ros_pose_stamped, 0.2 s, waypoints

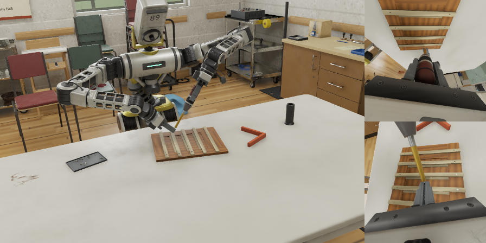R 402 -35 89, 0 72 -70, 100 0 0, 2. L 403 69 216, 0 -57 -82, 91 -34 24, 36. Base. Camera 1744 -518 734, -85 34 -39, 39 92 -5
right_pose: {position: {x: 0.4025, y: -0.0350, z: 0.0891}, orientation: {x: -0.651, y: -0.652, z: -0.274, w: 0.276}}
right_gripper: {position: 0.0015}
left_pose: {position: {x: 0.4026, y: 0.0687, z: 0.2163}, orientation: {x: 0.802, y: 0.516, z: -0.162, w: 0.254}}
left_gripper: {position: 0.0361}
base: {forward: 0.0000, left: 0.0000, turn_left: 0.000}

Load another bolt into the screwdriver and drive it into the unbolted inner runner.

right_pose: {position: {x: 0.4024, y: -0.0352, z: 0.0892}, orientation: {x: -0.651, y: -0.651, z: -0.275, w: 0.276}}
right_gripper: {position: 0.0000}
left_pose: {position: {x: 0.4019, y: 0.0687, z: 0.2168}, orientation: {x: 0.740, y: 0.602, z: -0.187, w: 0.234}}
left_gripper: {position: 0.0000}
base: {forward: -0.0001, left: 0.0000, turn_left: 0.000}
